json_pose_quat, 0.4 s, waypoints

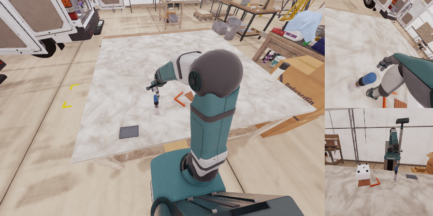R 555 115 240, -10 -3 -99, 97 22 -10, 69, tips 15 5 124, 24 89 125, 7 89 125. Base. Camera 13 161 800, 59 -10 -80, -17 -99 0
{"arm": {"position": [0.555, 0.115, 0.240], "rotation": [0.027, -0.625, -0.779, 0.044], "gripper": 0.069, "thumb": [0.015, 0.005, 0.124], "index": [0.024, 0.089, 0.125], "middle": [0.007, 0.089, 0.125]}, "base": [0.000, 0.000, 0.000]}

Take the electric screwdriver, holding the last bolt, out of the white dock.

{"arm": {"position": [0.560, 0.116, 0.179], "rotation": [0.034, -0.617, -0.784, 0.058], "index": [0.024, 0.088, 0.125], "middle": [0.007, 0.088, 0.125]}}
